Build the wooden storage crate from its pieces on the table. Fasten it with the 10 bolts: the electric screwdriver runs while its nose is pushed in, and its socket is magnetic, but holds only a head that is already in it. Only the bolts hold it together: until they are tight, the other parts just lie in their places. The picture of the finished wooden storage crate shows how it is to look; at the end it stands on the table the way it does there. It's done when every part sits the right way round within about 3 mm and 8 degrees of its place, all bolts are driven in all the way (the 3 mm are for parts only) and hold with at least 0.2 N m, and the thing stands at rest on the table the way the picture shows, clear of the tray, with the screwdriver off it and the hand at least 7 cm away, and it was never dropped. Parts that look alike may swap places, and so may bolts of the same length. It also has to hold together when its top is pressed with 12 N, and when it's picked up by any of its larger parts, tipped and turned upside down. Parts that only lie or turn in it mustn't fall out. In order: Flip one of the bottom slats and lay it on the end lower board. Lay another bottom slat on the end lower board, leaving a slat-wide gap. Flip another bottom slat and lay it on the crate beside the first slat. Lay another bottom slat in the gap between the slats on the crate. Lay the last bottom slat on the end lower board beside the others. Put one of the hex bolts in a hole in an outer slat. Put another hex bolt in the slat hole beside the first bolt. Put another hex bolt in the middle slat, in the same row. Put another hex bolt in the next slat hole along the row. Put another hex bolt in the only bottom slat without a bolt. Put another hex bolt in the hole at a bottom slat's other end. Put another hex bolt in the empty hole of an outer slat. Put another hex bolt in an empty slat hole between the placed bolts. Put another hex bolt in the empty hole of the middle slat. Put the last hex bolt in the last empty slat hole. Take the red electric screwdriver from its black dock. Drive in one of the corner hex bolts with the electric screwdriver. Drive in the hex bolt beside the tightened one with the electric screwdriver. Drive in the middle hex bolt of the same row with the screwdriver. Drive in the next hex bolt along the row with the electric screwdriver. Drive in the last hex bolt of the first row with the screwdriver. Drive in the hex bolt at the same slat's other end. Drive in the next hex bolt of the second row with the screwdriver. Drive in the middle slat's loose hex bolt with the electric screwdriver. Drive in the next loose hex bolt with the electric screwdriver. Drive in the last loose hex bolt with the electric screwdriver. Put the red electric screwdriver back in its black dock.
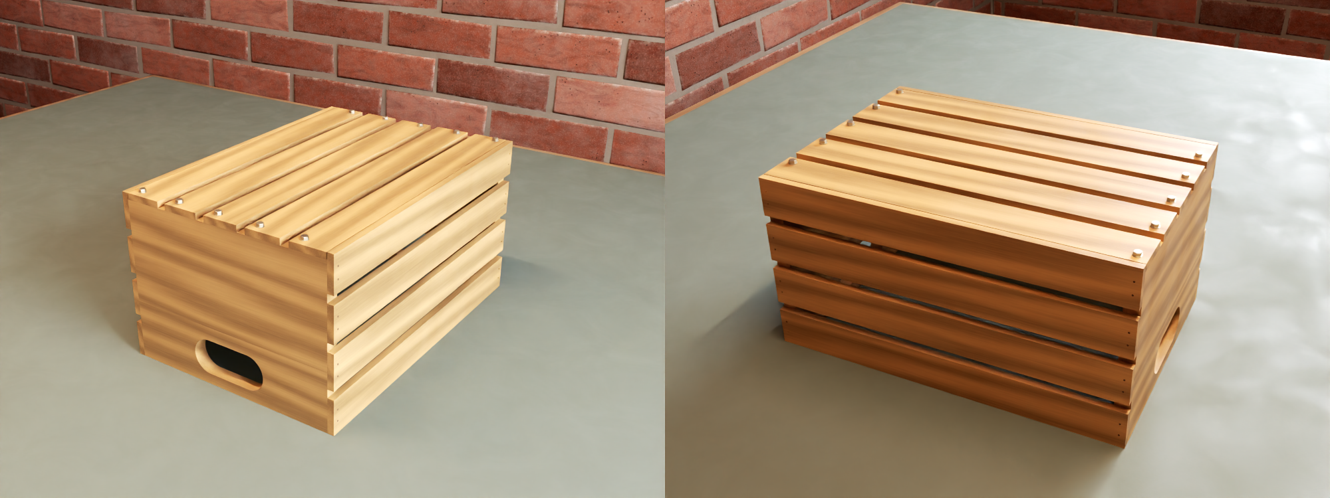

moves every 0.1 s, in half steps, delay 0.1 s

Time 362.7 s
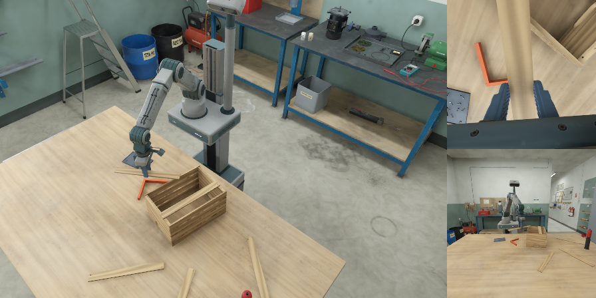C544 R417794513499600500494500400032e442702590

R570502478500460500500
R567500478500460500500
R570502478500460500500
R569502477500460500500
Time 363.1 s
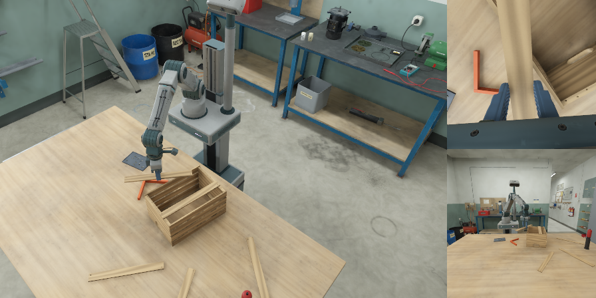C544 R433794508499600500526500403032e446703589

R570500478500460500500
R569498477500460500500
R566500477500462500500
R563502477501464499500
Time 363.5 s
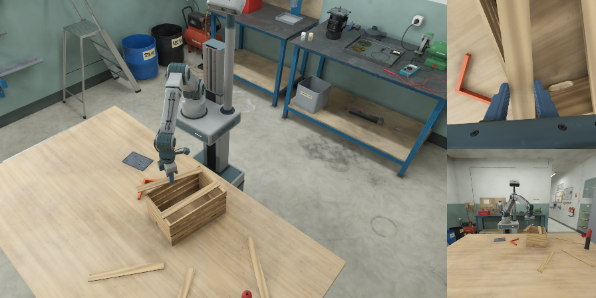C544 R445794504499600500548500412032e451705586

R553506481500470500500
R538518486500478500500
R520532494500488500500
R506538497
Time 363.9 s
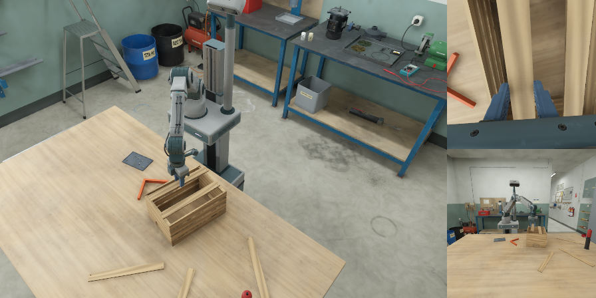C544 R453798501499600500562501421032e453708583

R501530499
hold
hold
R499500501
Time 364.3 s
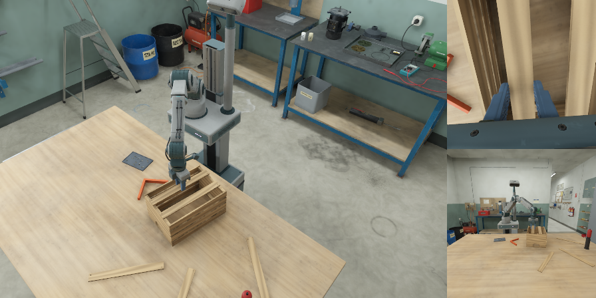C544 R453802501499600500562501422032e453710582

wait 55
R500500500
R500502500499498499500
R500506500
R500506500
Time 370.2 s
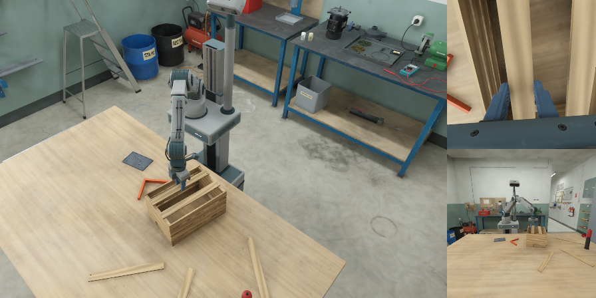C544 R453802501500600500563500422032e453709582

R500506500
R500504500
R500504500
hold
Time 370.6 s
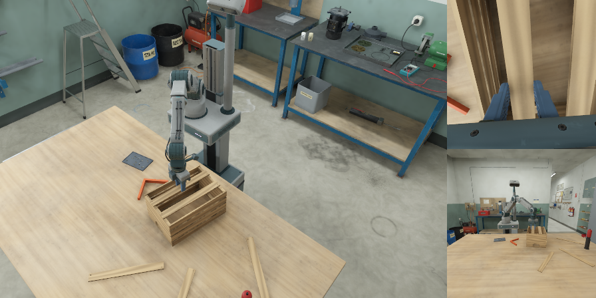C544 R453804501500600500563500422032e453710582

hold
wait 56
R500500500500500500515
R500500500500500500510
hold
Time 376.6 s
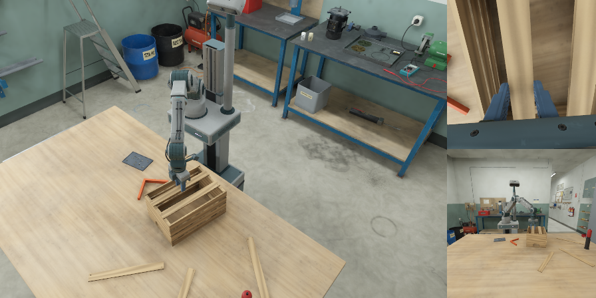C544 R453804501500600500562500422042e453710582

hold
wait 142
R500488500
R500474500
R498458511500496500500
